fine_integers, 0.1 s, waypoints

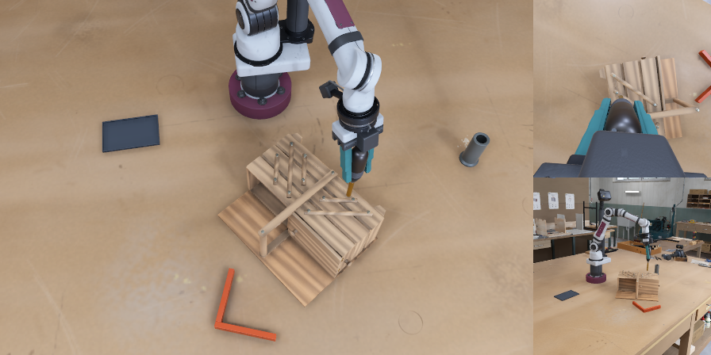R 421 140 264, 17 9 -98, 36 -93 -2, 33. Camera 879 -82 1090, -49 5 -87, 13 99 -1
42137,14027,26427,-30168,-5569,-2921,3286

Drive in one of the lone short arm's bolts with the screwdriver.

42435,9460,25988,-29909,-5456,-1888,0
